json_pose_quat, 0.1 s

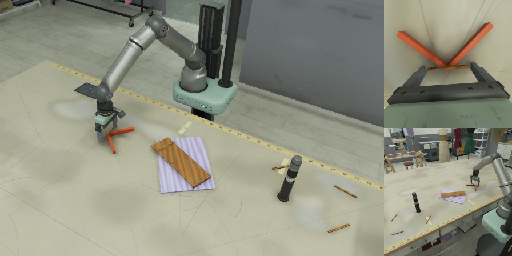R 606 -152 28, 0 -4 -100, 99 13 0, 110. Base. Camera 1446 676 1030, -69 -33 -65, -47 88 5
{"arm": {"position": [0.606, -0.152, 0.028], "rotation": [0.012, 0.661, 0.750, -0.013], "gripper": 0.110}, "base": [0.000, 0.000, 0.000]}

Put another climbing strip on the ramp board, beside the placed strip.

{"arm": {"position": [0.606, -0.156, 0.028], "rotation": [-0.047, 0.660, 0.749, 0.038]}}
